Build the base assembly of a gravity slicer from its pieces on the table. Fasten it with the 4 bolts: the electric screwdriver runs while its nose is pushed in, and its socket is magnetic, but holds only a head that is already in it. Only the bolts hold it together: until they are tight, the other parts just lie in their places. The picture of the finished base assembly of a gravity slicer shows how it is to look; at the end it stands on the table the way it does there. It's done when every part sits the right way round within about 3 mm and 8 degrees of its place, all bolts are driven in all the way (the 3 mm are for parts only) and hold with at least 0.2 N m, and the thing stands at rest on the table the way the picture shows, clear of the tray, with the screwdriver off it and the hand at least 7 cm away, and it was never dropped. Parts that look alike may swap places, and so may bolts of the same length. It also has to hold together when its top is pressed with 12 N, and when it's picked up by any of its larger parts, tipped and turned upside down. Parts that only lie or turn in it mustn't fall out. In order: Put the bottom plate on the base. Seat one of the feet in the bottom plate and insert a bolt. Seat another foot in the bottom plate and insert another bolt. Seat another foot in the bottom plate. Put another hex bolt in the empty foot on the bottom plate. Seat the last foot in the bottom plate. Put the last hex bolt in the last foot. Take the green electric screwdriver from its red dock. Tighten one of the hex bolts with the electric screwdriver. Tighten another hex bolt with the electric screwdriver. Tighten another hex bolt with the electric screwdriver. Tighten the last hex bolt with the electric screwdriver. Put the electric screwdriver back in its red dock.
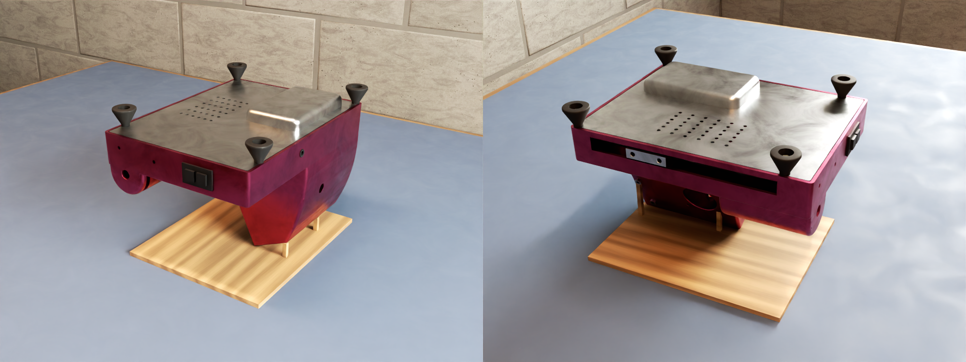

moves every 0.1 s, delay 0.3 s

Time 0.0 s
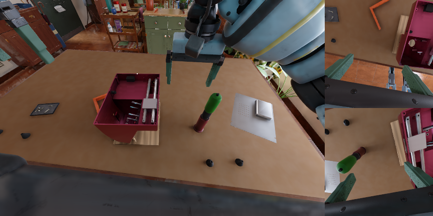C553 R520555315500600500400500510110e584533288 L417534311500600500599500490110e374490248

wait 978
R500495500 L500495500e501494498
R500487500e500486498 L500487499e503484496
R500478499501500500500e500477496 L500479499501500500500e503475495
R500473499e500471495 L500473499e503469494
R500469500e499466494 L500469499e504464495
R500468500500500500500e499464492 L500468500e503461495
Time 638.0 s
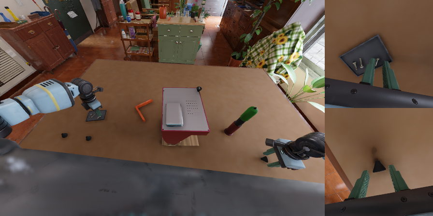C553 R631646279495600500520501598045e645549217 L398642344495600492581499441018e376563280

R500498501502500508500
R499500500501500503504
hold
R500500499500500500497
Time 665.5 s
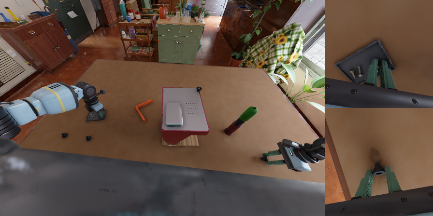C553 R630648280466594506520501598028e645549215 L398649345494600492580500440008e379566282

R498488501502497499500 L504486500499504496500
R497482503504495499500 L509481501498507492500
R494476505505493499500 L514477502497510489500
R488473508507491498500 L521474504496512485500
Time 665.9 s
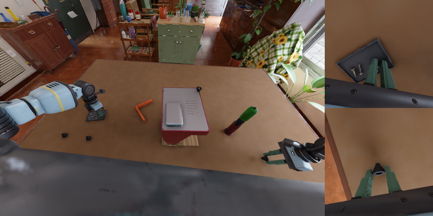C553 R630645280467594507519499598028e645548214 L398646345496600491579497439008e378565282

R483471511509488497500 L528471505496514482500
R477471514510486497500 L533470507497515481500
R471471518511485496500 L538468508498516480500
R466472521512485496500 L542467508499515479500
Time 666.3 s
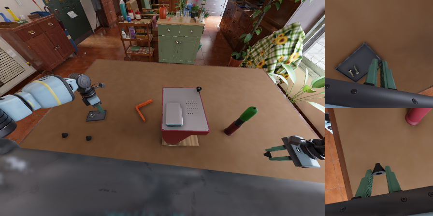C553 R626635283468594512507490599028e645545210 L406636347513598486567481428008e378563282

R463473523512485495500 L543466508500515479500
R460475525512485495500 L544465509501514479500e517497515
R459476526511485494500 L545465509502513478500
R459478526511485494500 L544466509503513478500
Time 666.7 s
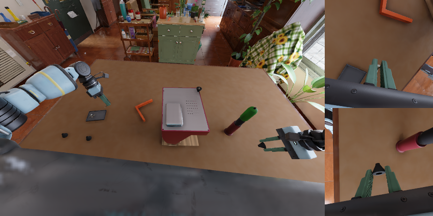C553 R613622291470593521484474595028e645543209 L422622350538590478540463416008e382562287

R458479526511485494500e498508529 L544466509504512478500
R457480526510485493500 L545467509505511478500
R457481527510486493500 L545467509506510478500
R457484526510487493500 L545470509506509478500
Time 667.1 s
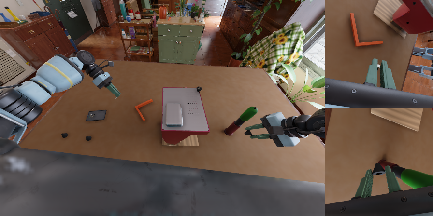C553 R595612302473591530460461583028e645546216 L442607354559575471509459409008e390562294

R457483526511487492500 L544469509507508478500
R458485525510487492500e486506545 L542472508507507479500
R457485526509487492500 L539475508507506479500e526500510
R456486526509487491500 L537479507507505481500
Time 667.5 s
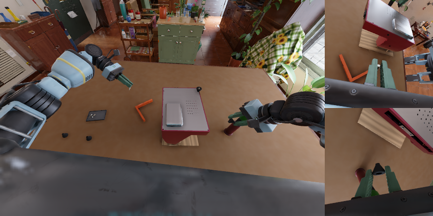C553 R577605313476589538440455566028e642551233 L461593358577555467483469407008e402563300

R457485527510487491500 L534479507508503482500
R457489526509487491500 L530488504506502485500
R456488526509488490500 L526492503505502488500
R456489526509488490500 L521497502504501491500
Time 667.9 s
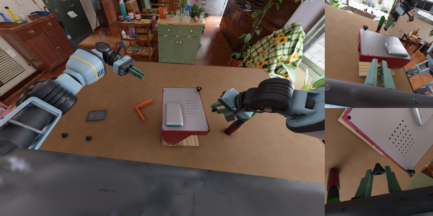C553 R558598324479586546423456546028e635552253 L478582361587535465468487406008e414562304

R455490527509487489500 L516500501502500495500
R454491528509487489500 L511502499501500498500
R455492527509488488500 L506503499500500499500
R457494526509488488500 L503503499
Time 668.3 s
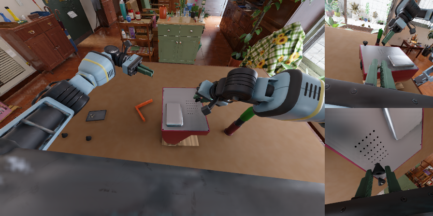C553 R539593336482582554410464525028e621553271 L488579362591522465464499407008e422564306

R460495524509488489500
R463497522508489489500
R466499521507490489500
R471502518507492490500
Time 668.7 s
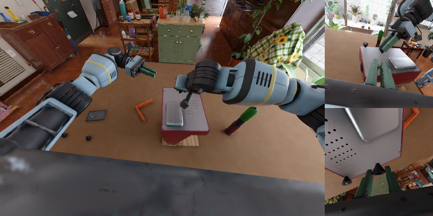C553 R520590347486578561402479504028e603551286 L491580362591521465464499407008e424565306

R476507514505493492500
R481510511504495495500
R487514509503497497500
R492515505501498498500
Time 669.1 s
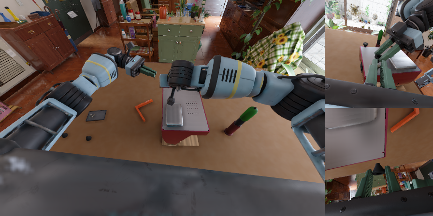C553 R506590356489573567401495489028e587548293 L491580362591521465464499407008e424565306

R496514503
R498511501
R499508500
R500504499
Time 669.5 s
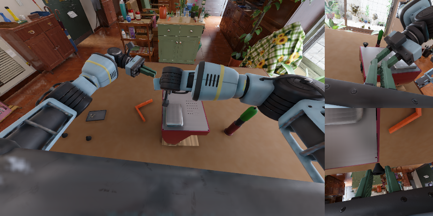C553 R501596359489572569401500484028e579550295 L491580362591521465464499407008e424565306

hold
hold
hold
hold
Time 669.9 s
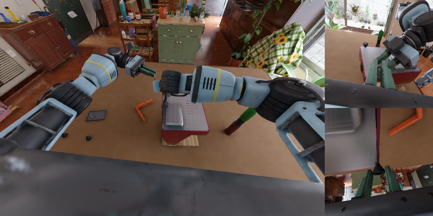C553 R500599359489572569401500484028e579552295 L491580362591521465464499407008e424565306

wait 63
R501501501
hold
R502502500
hold
R501501500
hold
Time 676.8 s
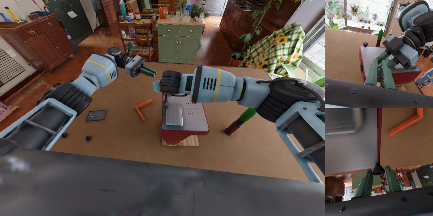C553 R501599359489572569401500484028e579552295 L491580362591521465464499407008e424565306

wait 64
R500500500500500500514
hold
hold
hold
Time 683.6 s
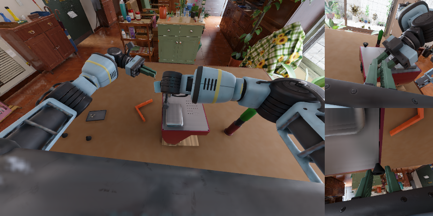C553 R501600359489572569401500484028e579552294 L491580362591521465464499407008e424565306

hold
R500499499 L501501500
R500498498 L503502499
R501495496 L505504498
R502492493 L507506497
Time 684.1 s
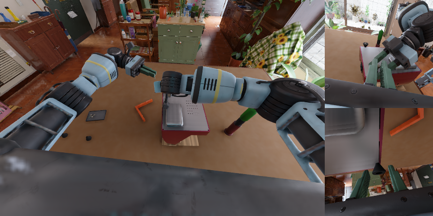C553 R501600359489572569401500484042e579552294 L491580362591521465464499407008e424565306

R502490491 L510509496
R501488488 L512511495
R501489489 L513513495
R502490491 L513512495
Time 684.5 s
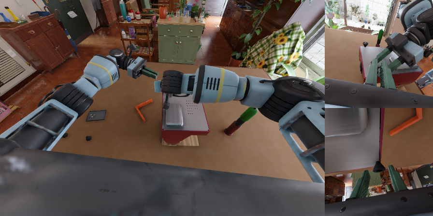C553 R502597357489572569401500484042e580551294 L493582361591521465464499407008e425567305

R502493493 L512511495
R500495495 L510509496
L507506498
R500499499 L504504499
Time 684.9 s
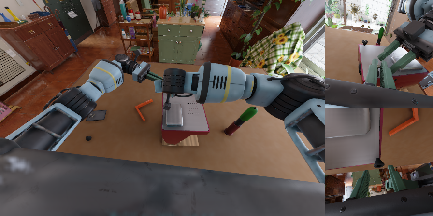C553 R503593352489572569401500484042e583549294 L499588359591521465464499407008e426570304

hold
hold
L500500500
hold
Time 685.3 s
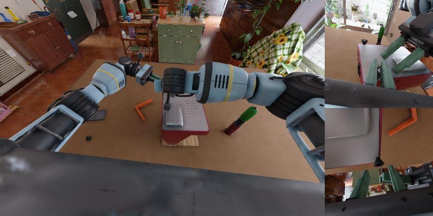C553 R503592351489572569401500484042e583548294 L501590358591521465464499407008e428572304

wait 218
L501502500
L502504500
L502505500
L502504500
L501504500
L501504500
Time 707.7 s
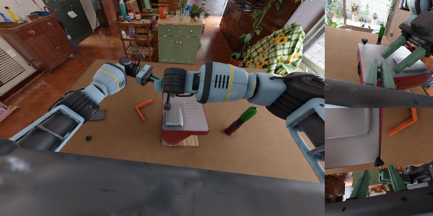C553 R503592351489572569401500484042e583548294 L502591358591521465464499407008e428572304

L500505500
L500505500
L500505500
L500504500
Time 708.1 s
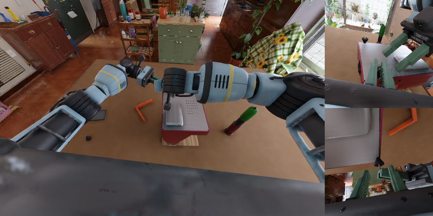C553 R503592351489572569401500484042e583548294 L502593358591521465464499407008e430573304

L500504500
L500504500
hold
hold
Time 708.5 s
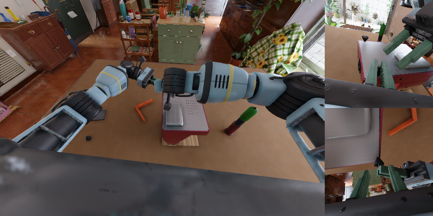C553 R503592351489572569401500484042e583548294 L502595358591521465464499407008e431573304

hold
hold
hold
hold
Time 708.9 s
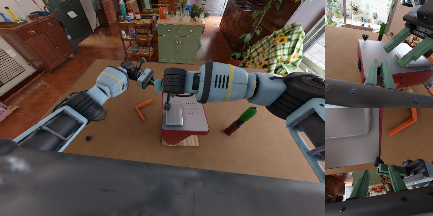C553 R503592351489572569401500484042e583548294 L502596358591521465464499407008e431573304

hold
hold
hold
hold
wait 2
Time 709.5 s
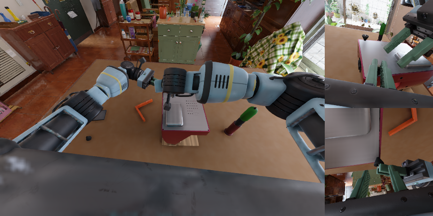C553 R503592351489572569401500484042e583548294 L502596358591521465464499407008e431573304

hold
hold
hold
hold
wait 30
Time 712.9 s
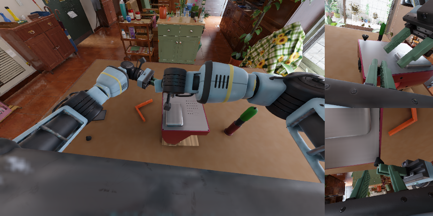C553 R503592351489572569401500484042e583548294 L502596358591521465464499407008e431573304

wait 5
L500500500500500500507
hold
hold
hold
L500499500
L499497500
L498493501
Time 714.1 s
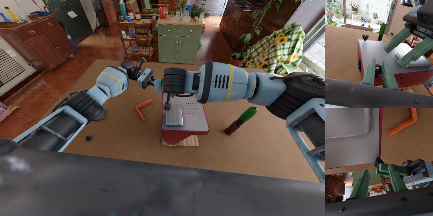C553 R503592351489572569401500484042e583548294 L502596358591521465464499407015e431573304

L495489503e494493502
L493488503
L493491503
L495494502
